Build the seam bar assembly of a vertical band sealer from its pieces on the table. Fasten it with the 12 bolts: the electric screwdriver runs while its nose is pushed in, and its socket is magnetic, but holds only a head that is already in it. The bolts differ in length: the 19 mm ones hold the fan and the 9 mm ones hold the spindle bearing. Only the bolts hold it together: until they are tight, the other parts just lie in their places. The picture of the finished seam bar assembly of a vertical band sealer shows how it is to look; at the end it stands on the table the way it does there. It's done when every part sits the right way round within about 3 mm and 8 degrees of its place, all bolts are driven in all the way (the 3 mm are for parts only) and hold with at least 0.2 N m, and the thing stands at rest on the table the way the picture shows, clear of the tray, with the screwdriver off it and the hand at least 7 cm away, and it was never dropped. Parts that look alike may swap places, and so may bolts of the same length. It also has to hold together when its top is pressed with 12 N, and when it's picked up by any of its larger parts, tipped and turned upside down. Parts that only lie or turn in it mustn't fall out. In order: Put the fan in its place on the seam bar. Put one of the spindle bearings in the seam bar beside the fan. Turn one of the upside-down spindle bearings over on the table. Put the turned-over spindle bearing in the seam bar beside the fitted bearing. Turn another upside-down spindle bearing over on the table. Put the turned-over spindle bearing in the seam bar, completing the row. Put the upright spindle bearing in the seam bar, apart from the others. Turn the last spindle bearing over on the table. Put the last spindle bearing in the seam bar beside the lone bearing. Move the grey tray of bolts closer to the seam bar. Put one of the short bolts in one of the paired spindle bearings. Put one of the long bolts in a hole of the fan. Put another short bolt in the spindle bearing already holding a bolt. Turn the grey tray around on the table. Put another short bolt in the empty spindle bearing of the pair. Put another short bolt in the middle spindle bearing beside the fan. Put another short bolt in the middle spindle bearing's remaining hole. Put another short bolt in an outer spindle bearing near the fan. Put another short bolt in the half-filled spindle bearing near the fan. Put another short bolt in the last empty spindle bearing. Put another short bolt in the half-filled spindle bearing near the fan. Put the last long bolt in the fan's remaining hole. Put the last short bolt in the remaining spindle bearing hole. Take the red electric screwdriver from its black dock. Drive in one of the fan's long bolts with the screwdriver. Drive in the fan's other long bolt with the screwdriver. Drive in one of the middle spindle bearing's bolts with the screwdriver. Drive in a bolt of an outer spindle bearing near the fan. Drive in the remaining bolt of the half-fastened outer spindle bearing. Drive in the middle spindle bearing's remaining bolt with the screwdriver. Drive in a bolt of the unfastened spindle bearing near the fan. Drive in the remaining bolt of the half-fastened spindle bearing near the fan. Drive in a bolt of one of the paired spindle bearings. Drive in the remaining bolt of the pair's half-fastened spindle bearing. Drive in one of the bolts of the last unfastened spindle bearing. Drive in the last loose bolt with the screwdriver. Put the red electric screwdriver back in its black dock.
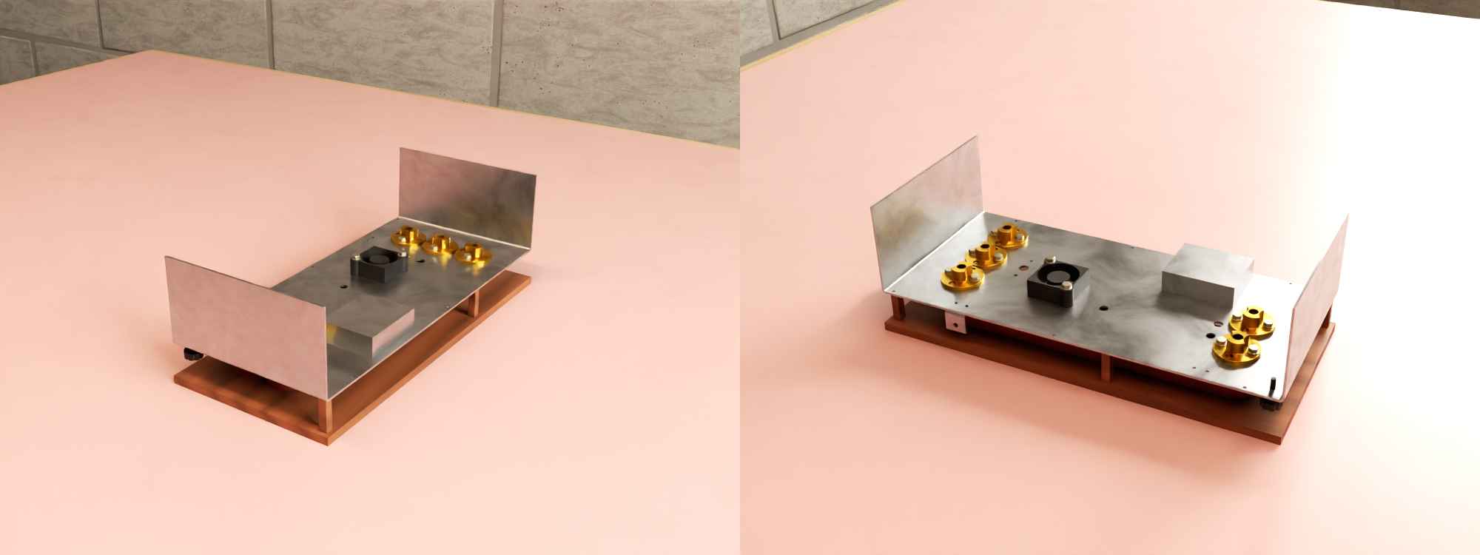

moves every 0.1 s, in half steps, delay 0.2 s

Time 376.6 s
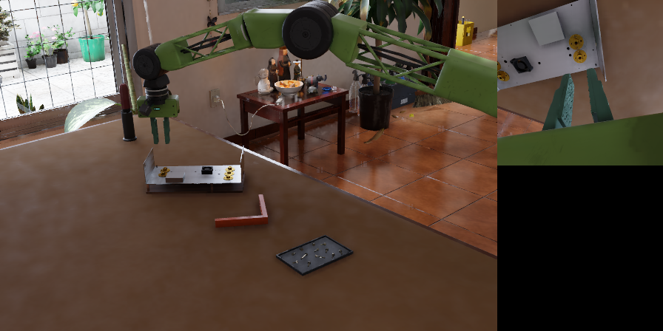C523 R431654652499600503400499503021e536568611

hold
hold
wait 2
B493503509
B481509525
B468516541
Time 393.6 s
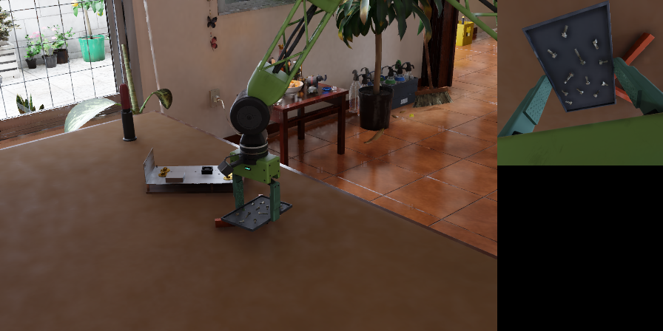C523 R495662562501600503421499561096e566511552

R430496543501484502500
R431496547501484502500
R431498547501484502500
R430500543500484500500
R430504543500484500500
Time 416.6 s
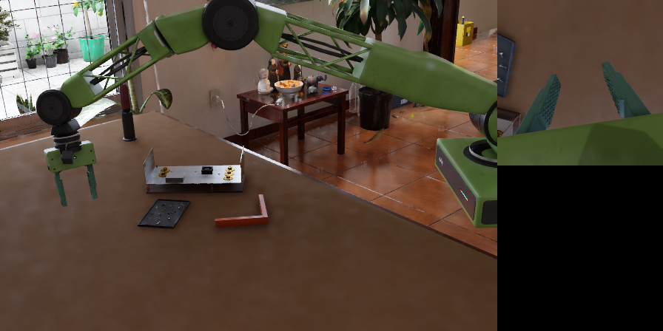C523 R389664584508599486417498445050e488557593

R524498502490466491500
R522498501490466491500
R522498503492466490500
R524500502492466488500
R523500500492466488500
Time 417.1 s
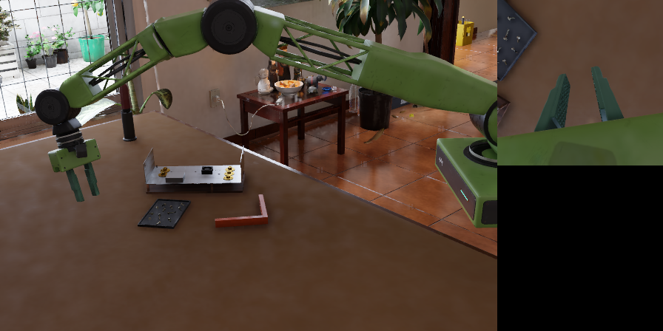C523 R395663585520596481438498422034e486561595

R522502503494466487500
R522502503495464487500
R523502505495464487500
R525502504495466487500
R525500504498466488500
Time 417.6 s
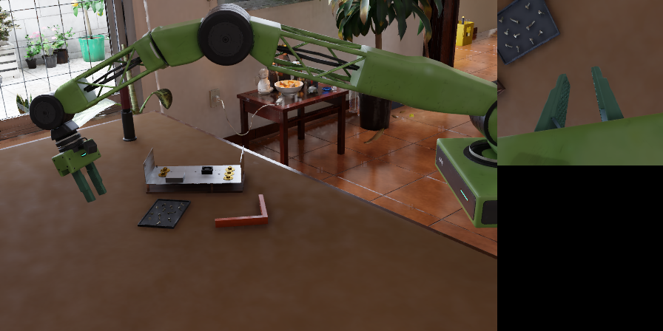C523 R401663585536592485466498406034e484568593

R524502502500464487500
R522502503499464485500
R521502506499466485500
R522504507502466487500
R523502505502464487500
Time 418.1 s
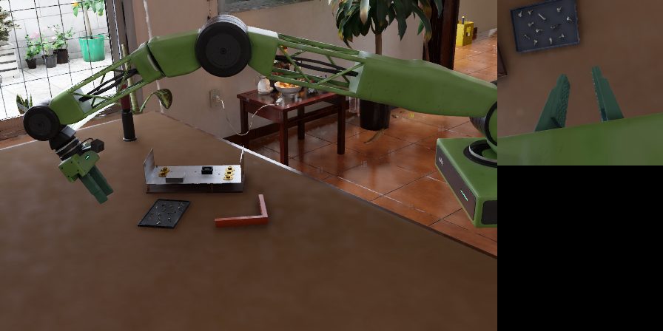C523 R406664586550587497498498400034e483573589

R521502506502464487500
R519504506504466486500
R519504506504466488500
R518506504504464488500
R518504504506464487500
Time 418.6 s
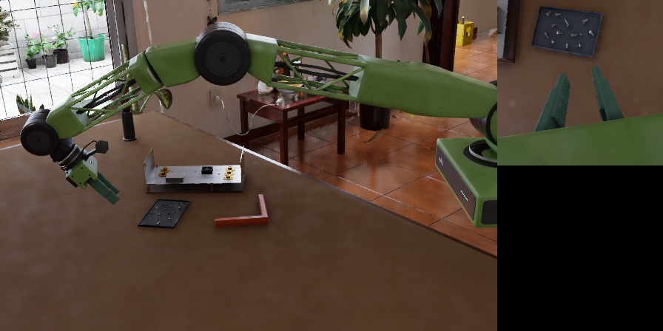C523 R412665588558580515529498404034e483575582

R519506506508464487500
R517504507509466489500
R517502507508466491500
R516504505508464491500
R517504507509464490500
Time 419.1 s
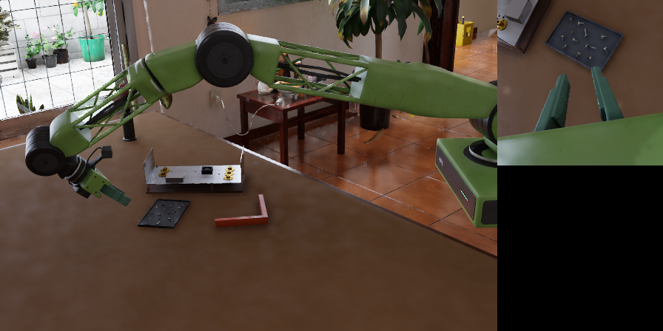C523 R416666589557572538557498418034e484572573

R516506503509464490500
R516506503510466492500
R516504505512466492500
R515506506513464494500
R514510504511464494500
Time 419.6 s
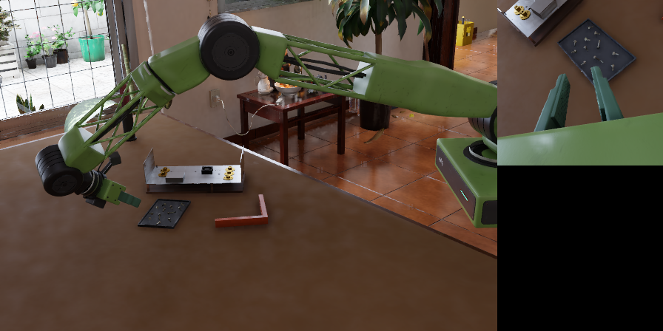C523 R421668590547564561580498441034e487565565

R515508506511466494500
R514508504513466495500
R513508502513464495500
R513508502512464498500
R511510502512464498500
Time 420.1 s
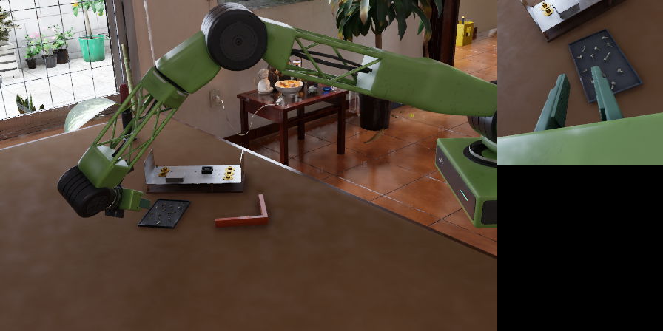C523 R425670591527554580595498469034e491558557

R511510501512466498500
R509510501513470500500
R507512502511474501500
R506512500506480500500
R504510499504486501500
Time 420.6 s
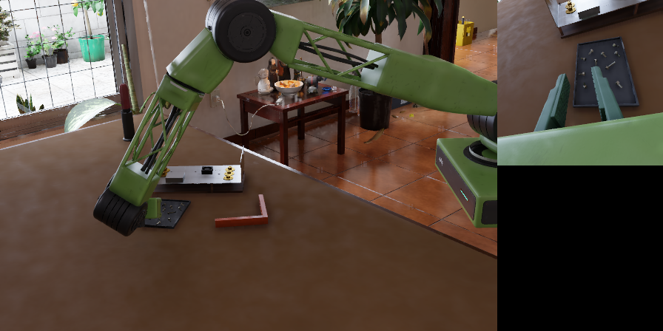C523 R428673591502544590600498499034e494554552

R502506499
hold
R501502502500500500500
hold
hold
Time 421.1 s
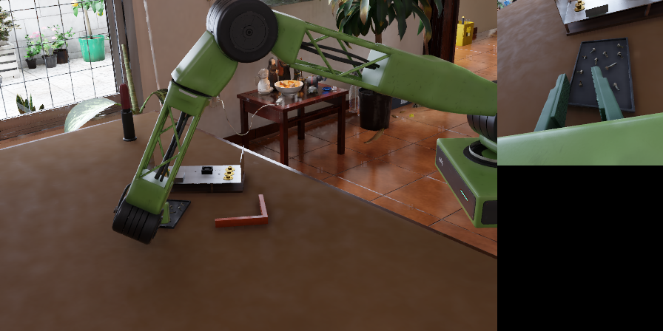C523 R429675591494541591600498508034e495554551

hold
hold
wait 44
R500500500500500500476
hold
R498502501
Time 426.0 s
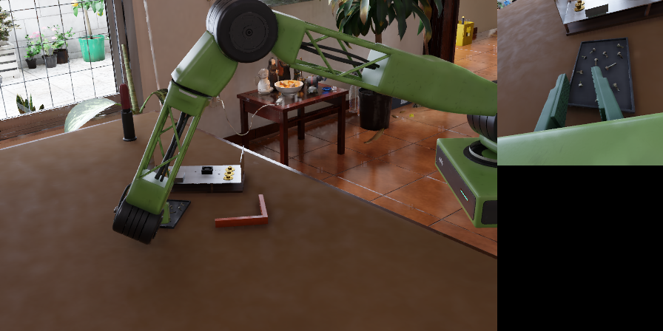C523 R429675591494541591600498508026e494554551

R497504503500498500500
R496506506
R496506506
R495508504
R497510503500498500500
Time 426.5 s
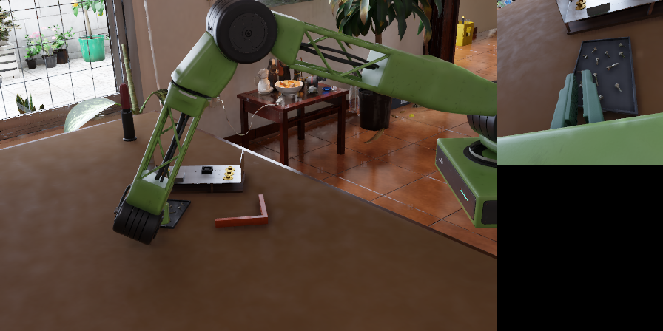C523 R428676592493541591600498508010e494555551

R496510501
R498510501
R499510503
R501508502
R501506502
